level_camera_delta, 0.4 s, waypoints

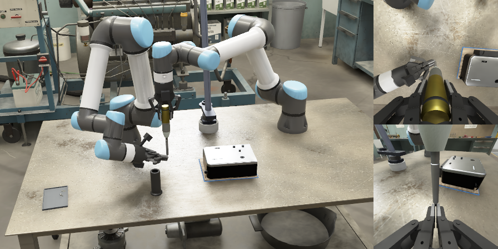R -129 977 1754, 82 39 43, 47 0 -89, 2. L -107 784 1767, 1 100 -1, 99 -1 17, 37. Camera 1045, -1 43 90, 100 3 0

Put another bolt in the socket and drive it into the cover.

R500500500500500500513 L500500500500500500490
